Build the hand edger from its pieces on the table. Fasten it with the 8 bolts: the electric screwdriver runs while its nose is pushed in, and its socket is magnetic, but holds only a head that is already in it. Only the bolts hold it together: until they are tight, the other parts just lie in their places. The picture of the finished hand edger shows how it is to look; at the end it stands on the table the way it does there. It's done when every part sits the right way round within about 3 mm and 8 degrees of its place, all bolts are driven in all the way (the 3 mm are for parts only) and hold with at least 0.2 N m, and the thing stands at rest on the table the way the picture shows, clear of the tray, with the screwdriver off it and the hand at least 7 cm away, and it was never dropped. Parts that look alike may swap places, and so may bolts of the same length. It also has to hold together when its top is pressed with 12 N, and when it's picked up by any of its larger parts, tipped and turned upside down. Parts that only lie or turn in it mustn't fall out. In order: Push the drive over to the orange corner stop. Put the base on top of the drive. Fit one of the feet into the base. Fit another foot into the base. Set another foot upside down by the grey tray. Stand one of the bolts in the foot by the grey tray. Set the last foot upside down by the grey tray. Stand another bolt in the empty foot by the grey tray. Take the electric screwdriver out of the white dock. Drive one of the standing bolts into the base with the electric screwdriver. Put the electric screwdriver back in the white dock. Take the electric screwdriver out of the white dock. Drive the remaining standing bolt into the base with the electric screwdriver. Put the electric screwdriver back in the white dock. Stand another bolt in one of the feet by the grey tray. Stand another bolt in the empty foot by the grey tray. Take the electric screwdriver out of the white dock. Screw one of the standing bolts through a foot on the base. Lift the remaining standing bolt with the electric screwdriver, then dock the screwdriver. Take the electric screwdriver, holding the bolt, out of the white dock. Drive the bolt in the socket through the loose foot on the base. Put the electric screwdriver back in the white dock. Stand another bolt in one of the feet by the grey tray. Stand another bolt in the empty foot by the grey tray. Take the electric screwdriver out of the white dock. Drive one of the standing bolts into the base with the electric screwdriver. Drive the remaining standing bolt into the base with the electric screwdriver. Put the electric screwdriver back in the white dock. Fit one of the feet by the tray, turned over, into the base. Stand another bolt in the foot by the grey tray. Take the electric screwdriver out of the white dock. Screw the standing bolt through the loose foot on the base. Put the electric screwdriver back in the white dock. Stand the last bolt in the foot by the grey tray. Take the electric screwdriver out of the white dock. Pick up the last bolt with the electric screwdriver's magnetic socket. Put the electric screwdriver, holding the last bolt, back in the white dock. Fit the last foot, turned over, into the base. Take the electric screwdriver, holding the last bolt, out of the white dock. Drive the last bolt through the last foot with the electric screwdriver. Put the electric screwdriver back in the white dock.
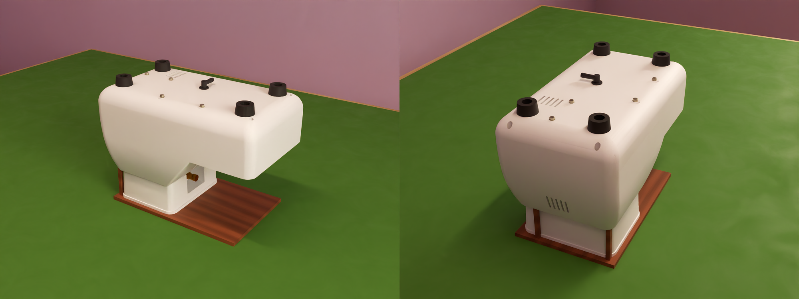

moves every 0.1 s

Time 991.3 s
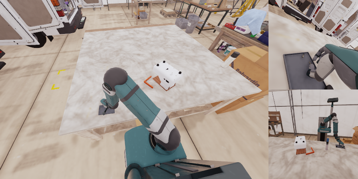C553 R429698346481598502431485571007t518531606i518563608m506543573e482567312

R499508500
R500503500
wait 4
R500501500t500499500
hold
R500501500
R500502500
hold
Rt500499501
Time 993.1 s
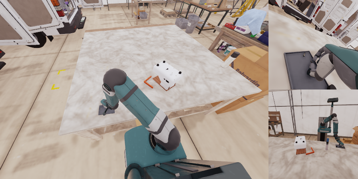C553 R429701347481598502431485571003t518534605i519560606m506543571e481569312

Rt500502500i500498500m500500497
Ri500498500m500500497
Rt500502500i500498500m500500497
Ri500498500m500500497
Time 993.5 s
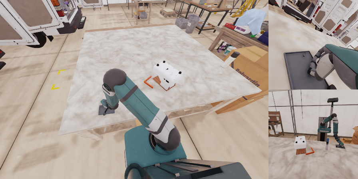C553 R429701347481598502431485571000t518536605i519558606m507543567e481569312

R500501500t500502499i500498500m500500497
Rt500501500m500500497
Rt500502500i500498500m500501498
Rt500502500
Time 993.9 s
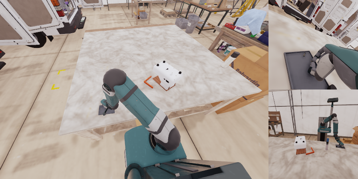C553 R428701347481598502431485571000t518538605i519556606m507544564e481570312

Rt500502500i500498500m500501499
Rt500502500m500501499
Rt500502500i500498500
R500501500
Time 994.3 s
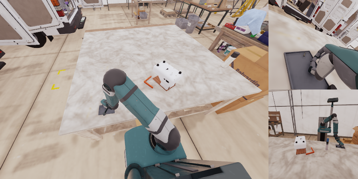C553 R428701347481598502431485571000t518540605i519554606m507545563e481570312

Rt500502500i500498500
R500501500
Ri500498499
Rt500502499i500497499
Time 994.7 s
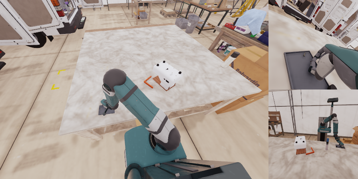C553 R428701347481598502431485571000t518540605i519554607m507545563e480570313

R500502500
hold
hold
hold
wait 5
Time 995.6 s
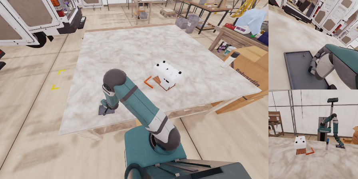C553 R428701347481598502431485571000t518540605i519553607m507545563e480570313

R500499500
R500496500
R500494500t500503499
R500493500
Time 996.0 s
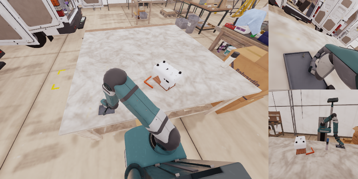C553 R429699347481598502431485571000t518540605i519553607m507545563e481568312

hold
hold
hold
Ri501497498
hold
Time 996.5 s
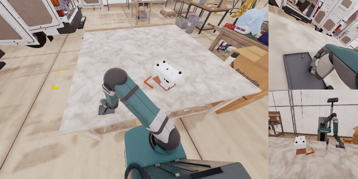C553 R428699347481598502431485571000t518540605i519553607m507545563e482568312

hold
R501495500
R503489500501499499500
R508488502503497497500
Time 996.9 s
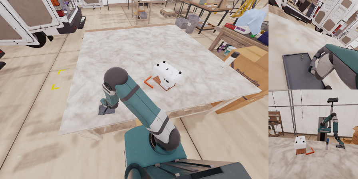C553 R429696347481598503431485571000t518540605i520553607m507545563e483566311

R514492505505495494500
R518496508506493491500
R521496509506492489500
R523495508506491488500
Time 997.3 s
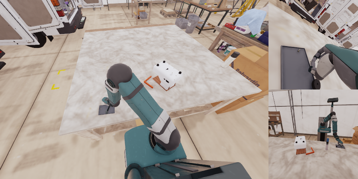C553 R437694350492599509423488562000t518540605i520553607m507545563e487562311

R524494507507490489500
R523495507506491489500
R522495508505492490500
R518496506504493492500t501503499
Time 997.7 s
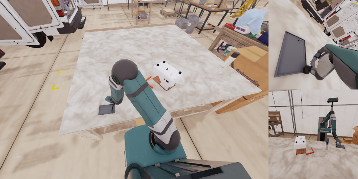C553 R447692353506598518414496550000t518540605i520553607m507545563e492558311

R513498504503495494500
R508499503
R504499501500499498500
hold
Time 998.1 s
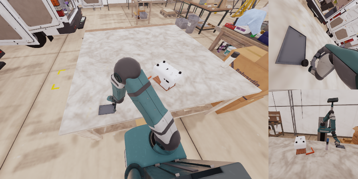C553 R451691354511597521411500546000t518541605i520553607m507545563e494556311

R500500500500500500500
hold
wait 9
R500500500501499500500
R500500500503497500500
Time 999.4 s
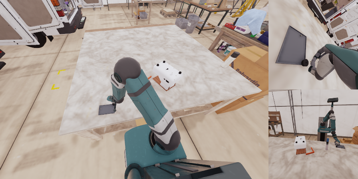C553 R451691354511597522411500545000t518541605i520553607m507545563e494556312

R500500499506494499500
R500501499509490498500
R500501498511488497500
R499501498512487497500
